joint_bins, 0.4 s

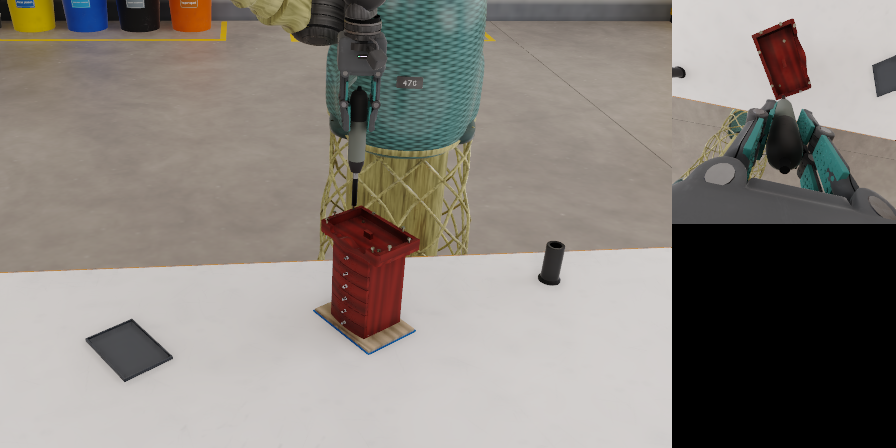R joints 124 43 71 120 -66 -83 66, 594 -109 393, 1 0 -100, 10 -100 0, 30. Torso joints 663. Base. Camera 1823 -93 854, -87 -4 -49, -6 100 3

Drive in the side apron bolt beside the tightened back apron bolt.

128 128 128 128 128 128 128 0 128 128 128 128
